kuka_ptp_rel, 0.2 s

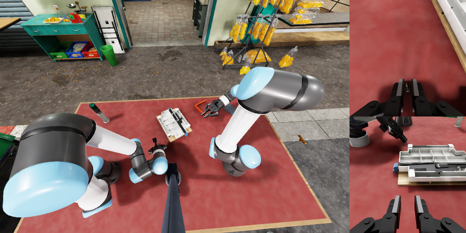R joints -24 12 123 80 55 23, 416 -278 111, -36 80 -47, 91 41 0, 20. L joints 68 16 147 169 132 -99, 214 104 27, 64 16 -75, 26 -97 1, 11. Camera -89 -5 852, 56 -4 -83, -6 -100 0

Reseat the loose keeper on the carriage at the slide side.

L: GRIP(14.0)
